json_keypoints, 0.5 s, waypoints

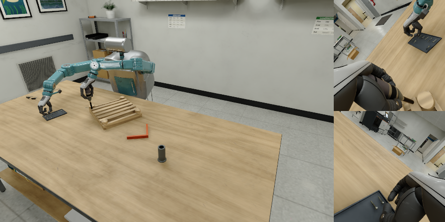R 778 -307 27, 10 15 -98, 99 -2 10, 1, tips 18 35 107, 18 59 108, 7 43 74. L 640 -14 155, -6 5 -100, -91 40 7, 25, tips 17 -26 123, 24 -66 124, 5 -66 123. Base. Camera 1680 975 761, -82 -31 -49, -34 94 -2
{"right": {"points": [765.5, -325.0, 144.6, 767.4, -306.5, 25.6, 787.8, -306.9, 27.7], "thumb": [18.0, 35.5, 106.5], "index": [18.3, 58.8, 107.6], "middle": [6.6, 43.2, 73.9]}, "left": {"points": [646.7, -19.3, 274.5, 619.3, -4.6, 156.4, 660.3, -22.7, 153.2], "thumb": [17.4, -26.0, 123.5], "index": [23.8, -66.1, 124.1], "middle": [5.0, -65.8, 123.4]}, "base": [0.0, 0.0, 0.000]}

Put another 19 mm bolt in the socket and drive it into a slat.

{"right": {"points": [765.3, -324.8, 144.5, 767.3, -306.4, 25.5, 787.6, -306.7, 27.6], "thumb": [18.0, 35.6, 106.5], "index": [18.3, 58.7, 107.5], "middle": [6.6, 43.3, 74.1]}, "left": {"points": [645.8, -18.3, 282.9, 625.8, -6.8, 164.2, 652.9, -18.7, 162.2], "thumb": [19.2, -59.7, 108.7], "index": [21.9, -51.7, 119.0], "middle": [5.2, -53.7, 117.9]}}
